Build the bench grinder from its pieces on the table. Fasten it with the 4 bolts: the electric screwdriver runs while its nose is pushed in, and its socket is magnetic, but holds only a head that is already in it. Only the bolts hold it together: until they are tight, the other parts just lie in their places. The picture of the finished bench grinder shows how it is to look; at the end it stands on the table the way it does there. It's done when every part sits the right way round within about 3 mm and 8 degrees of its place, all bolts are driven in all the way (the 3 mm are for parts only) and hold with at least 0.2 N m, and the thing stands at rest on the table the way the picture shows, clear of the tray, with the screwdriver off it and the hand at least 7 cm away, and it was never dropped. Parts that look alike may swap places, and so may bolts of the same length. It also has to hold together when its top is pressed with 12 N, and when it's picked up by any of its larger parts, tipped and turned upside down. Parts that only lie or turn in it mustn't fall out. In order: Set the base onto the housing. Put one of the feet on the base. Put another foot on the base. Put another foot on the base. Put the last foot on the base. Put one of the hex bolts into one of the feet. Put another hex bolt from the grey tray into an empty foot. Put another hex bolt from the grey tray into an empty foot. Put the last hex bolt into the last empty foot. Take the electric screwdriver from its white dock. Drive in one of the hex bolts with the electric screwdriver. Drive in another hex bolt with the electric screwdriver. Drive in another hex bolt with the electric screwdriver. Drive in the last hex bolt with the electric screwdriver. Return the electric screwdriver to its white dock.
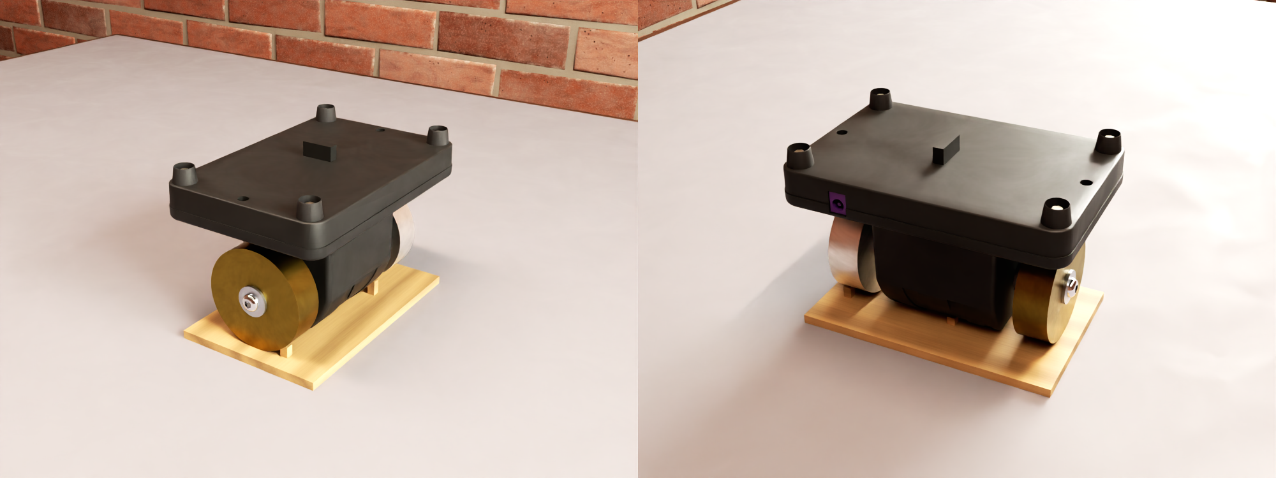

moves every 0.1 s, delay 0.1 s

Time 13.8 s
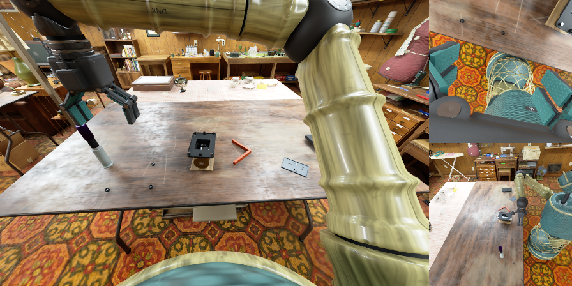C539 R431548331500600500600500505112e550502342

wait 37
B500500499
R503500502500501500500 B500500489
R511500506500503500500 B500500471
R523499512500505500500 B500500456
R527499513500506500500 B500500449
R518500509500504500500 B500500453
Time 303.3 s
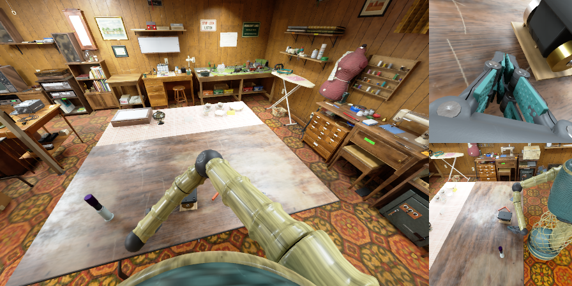C539 R426712352525550583596500472002e495608348

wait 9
R500500500500500500508
hold
hold
hold
hold
hold
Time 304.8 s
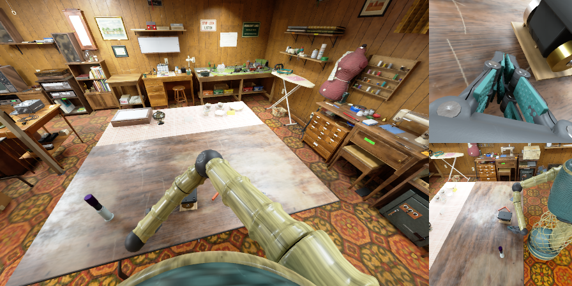C539 R426712352525550583596500472003e495608348

hold
hold
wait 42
R500500500500500500514
R500500500500500500503
R500499500500500500503
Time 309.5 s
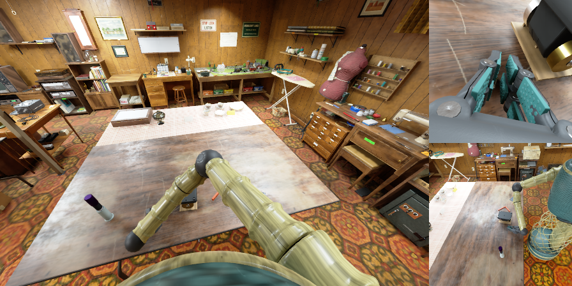C539 R426712352525550583596500472016e495608348

hold
hold
hold
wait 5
Re481478495
hold
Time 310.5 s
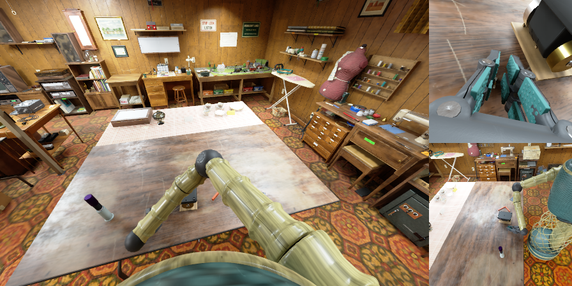C539 R426712352525550583596500472014e491604347

R499500499
hold
hold
hold
hold
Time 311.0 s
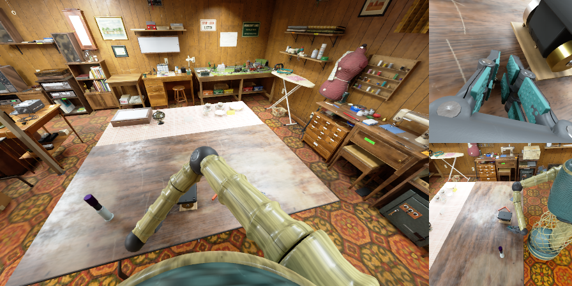C539 R426712352525550583596500472014e490602347

hold
hold
hold
hold
hold
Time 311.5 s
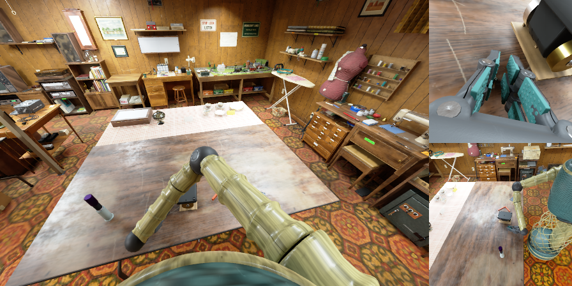C539 R426712352525550583596500472014e490602347

hold
hold
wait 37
R500496500e504500502
R500490500499500500500e510500505
R502490502493501502500e525503513
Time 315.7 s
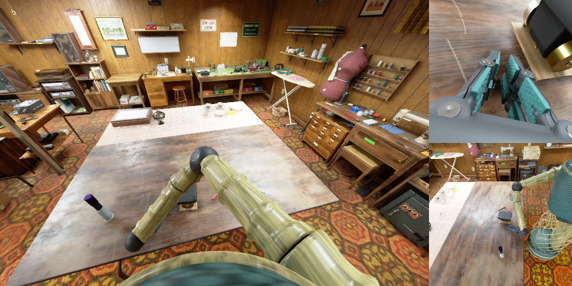C539 R426712352525550583596500472014e490602347

R503494505484501505500
R503497508477502507500e546497522
R503497508473502509503
R503500507471502510500
R502500508471502510496
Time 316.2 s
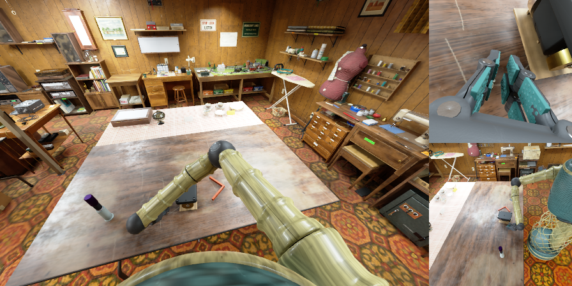C539 R427708354519579558595499469018e516602359

R502501508473502509500e548510510
R502501507476501509500
R501503505482501507500
R501504503488501505500
R500503502
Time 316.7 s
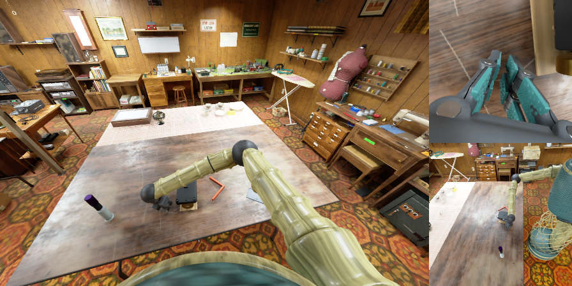C539 R428710358507598520594500466012e534608361

R500501501498500501500
hold
hold
hold
hold
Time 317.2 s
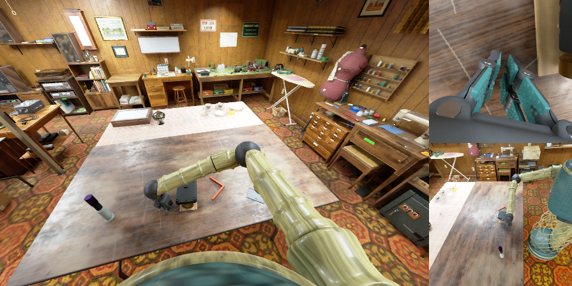C539 R428710358506598516594500466012e535608362

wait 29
R500501500
R499503500
R499505500500499500500
R499505500
R500505500
R500505500
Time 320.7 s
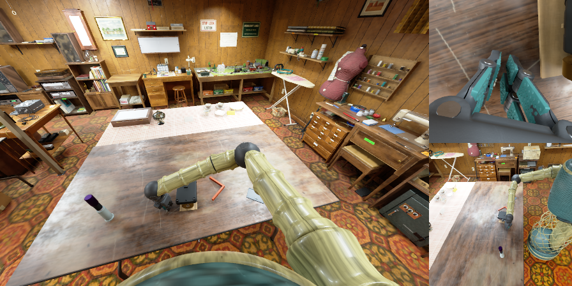C539 R428713358506598516594500467012e535609361

R500505500
R500505500
R500504499
R500503499
R500503500
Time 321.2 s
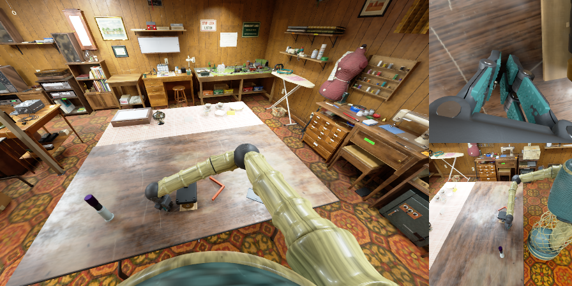C539 R428715358506598516594500467012e534610361

R500504500
R500500500
hold
hold
hold
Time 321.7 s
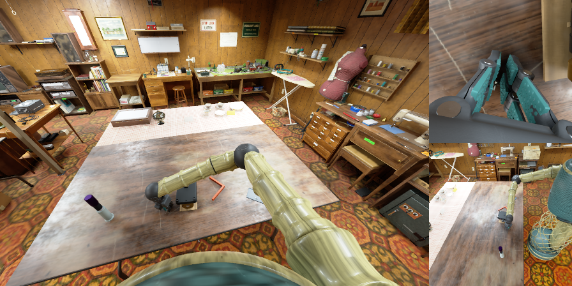C539 R428715358506599516594500467012e534610361

hold
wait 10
R500500500500500500488
hold
hold
hold
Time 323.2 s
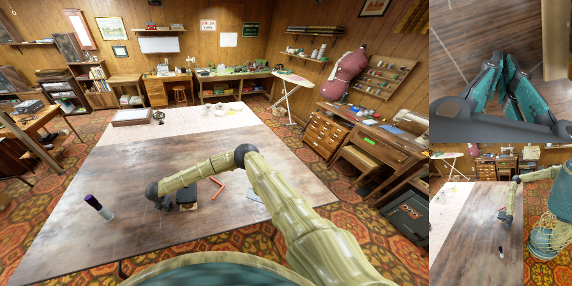C539 R428715358506598516594500467006e534610361

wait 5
Re493485502
hold
hold
hold
hold
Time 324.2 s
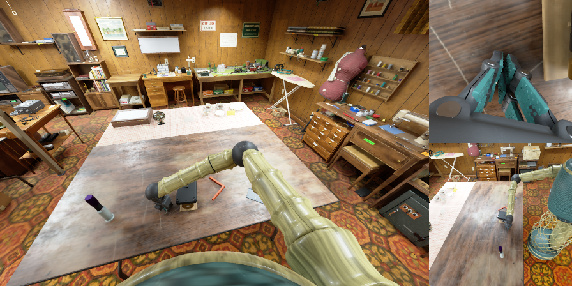C539 R428716358506598516594500467006e533607361

hold
hold
hold
hold
hold
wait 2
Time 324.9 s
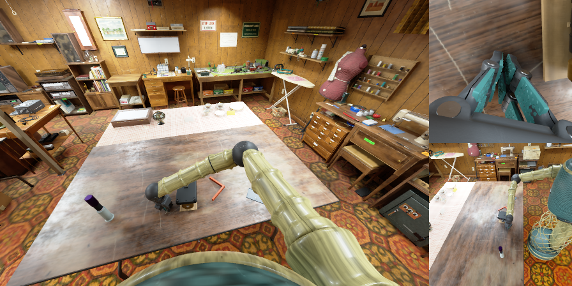C539 R428716358506598516594500467006e533607361

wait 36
R500498500
R499493500
R500485500500499500500
R501476500501497499500
R502467500503493499500
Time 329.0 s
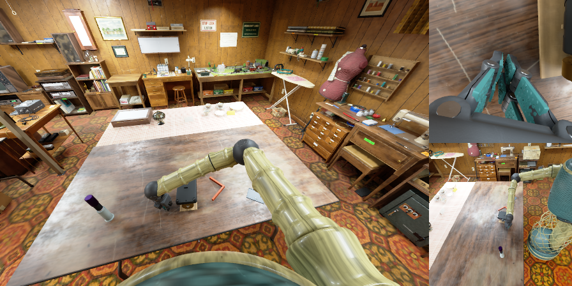C539 R428710358506598517595500469006e533603362

R503460501507485499500e505466506
R505459501510478498500
R507463500511475498500
R510468501511474499500e514464504
R512471501510474501500
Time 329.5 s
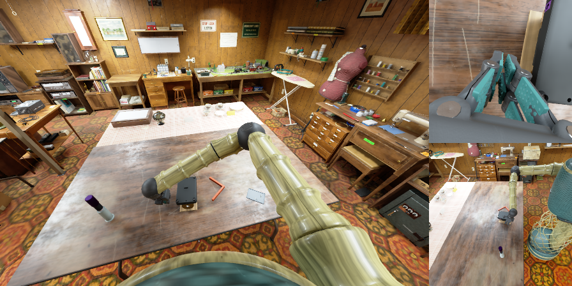C539 R432690359497593535600500509006e538583365

R513472501510474502500
R515473500511474503500e531469501
R516473500510474505500
R519476500510474506500
R521477500509474506500e551479497
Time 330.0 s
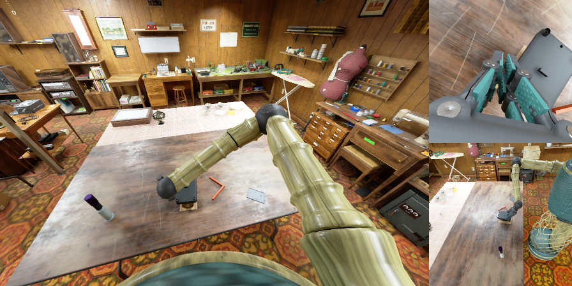C539 R440674359470584545583500556006e556565366

R524481498508474507500
R525483500508474509500
R527486500507473509500e568496488
R528489500505473510500
R529493500504473511500
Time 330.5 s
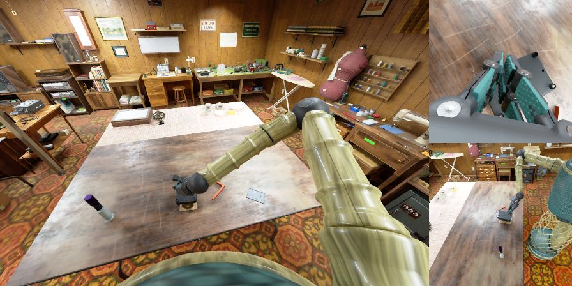C539 R454665358437571533546500589006e590561360

R530498498503474511500
R532505498502474511500
R529514499501475511500
R520524500501481509500
R510529500500487506500
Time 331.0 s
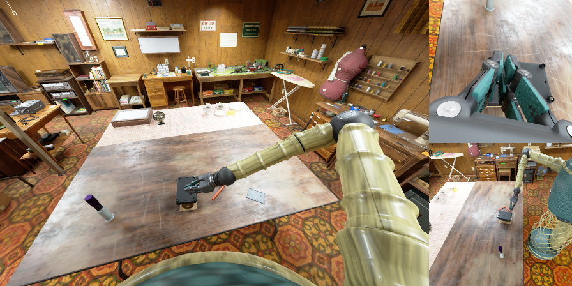C539 R468668357418556505505500600006e613567351

R501523500
R497513500500498501500
R497505500
hold
hold
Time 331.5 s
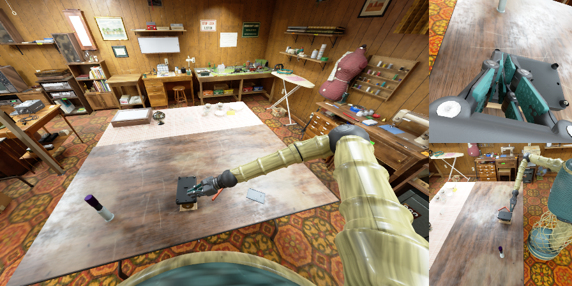C539 R469677357415553497496500600006e617580350

hold
hold
hold
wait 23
R500500499500500503500
R502501499500500509500
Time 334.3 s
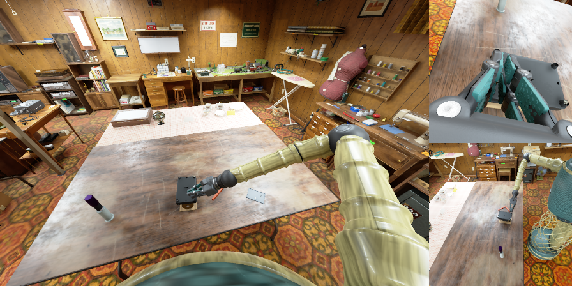C539 R469676357415552497497500600006e619581349

R504501500501500514500
R506501500501501516500
R506503500501501517500
R505503500501501517500
R505503499501500517500
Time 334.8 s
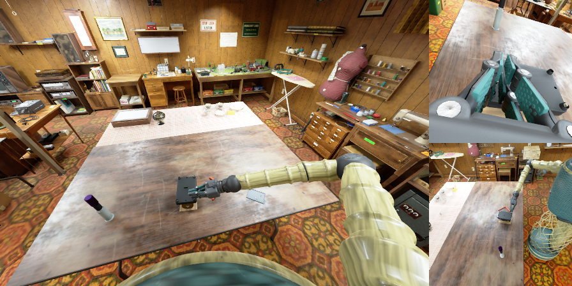C539 R470677357406533498497498600006e631608336

R506504500501500517500
R506504500501501517500
R505505500501501517500
R504505499500501513500
R502505499500500507500
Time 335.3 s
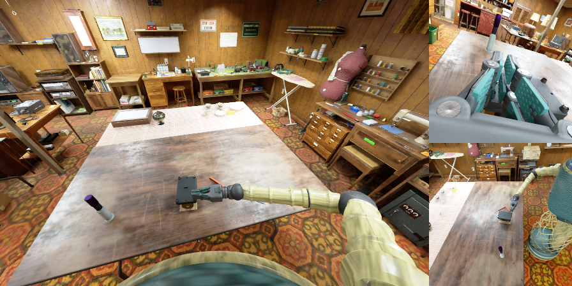C539 R473679357400501498498496600006e636642314

R501505500
hold
hold
R499500500
hold
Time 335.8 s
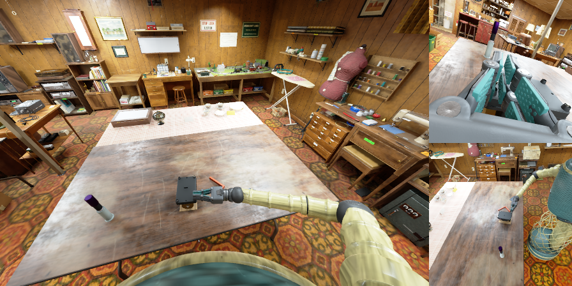C539 R474681357400497498498496600006e636644312

Re500507495
hold
hold
hold
hold
hold
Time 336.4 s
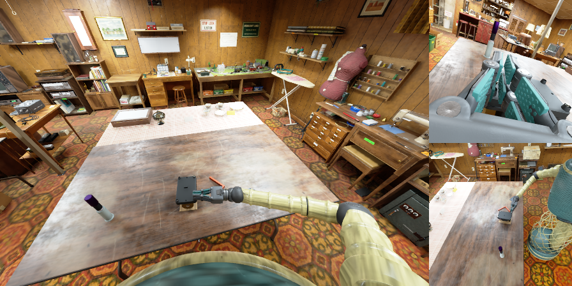C539 R474681357400497498498496600006e636646311

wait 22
R500501500
hold
R500502500
R499502500
R499503500
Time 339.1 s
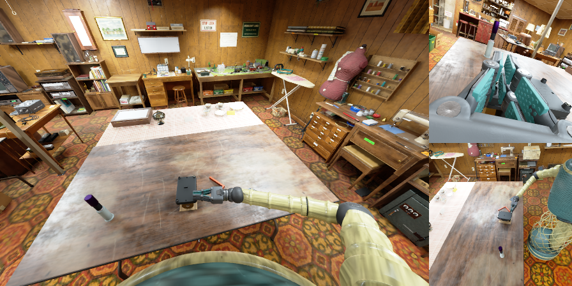C539 R474681357400497498498496600006e636646311

R500503500
R501503499
R500502499
R500502500
R500502500
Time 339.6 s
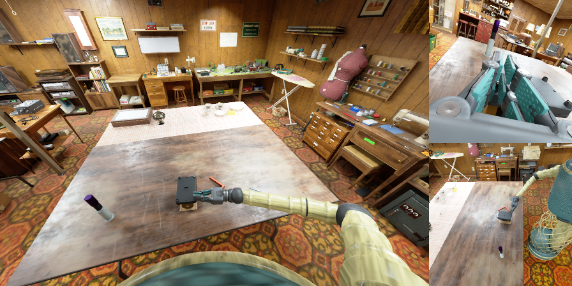C539 R474683357400497498498496600006e635647311

hold
R499500500
hold
hold
hold
hold
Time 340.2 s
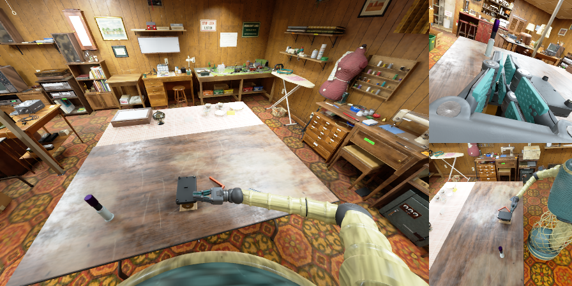C539 R474683357400497498498496600006e635647311

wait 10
R500500500500500500508
hold
R500500500500500500514
hold
R499500500500500500493
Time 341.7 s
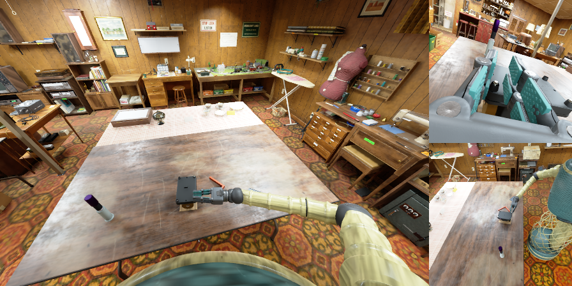C539 R474683357400497498498496600020e635647310

hold
hold
R500500499
hold
hold
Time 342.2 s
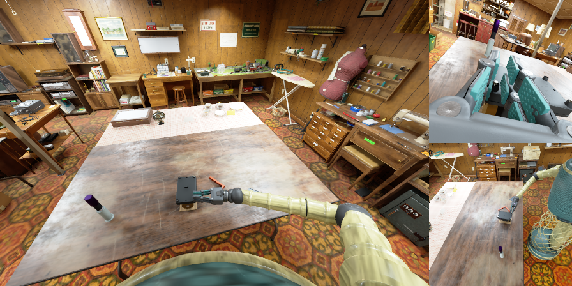C539 R474683357400497498498496600014e635647310

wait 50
R501496500
R503492500
R503484500
R502476500
R501465500
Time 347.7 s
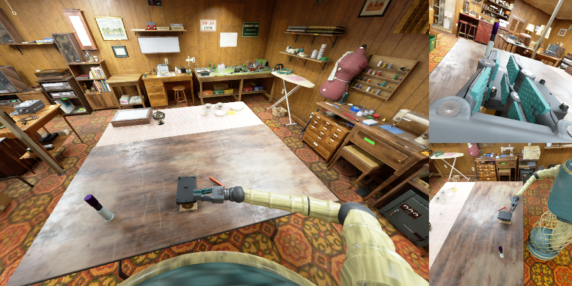C539 R475676357400497498498496600014e638643311

R501456500
R500457500
R500465500
R499475500
R500485500
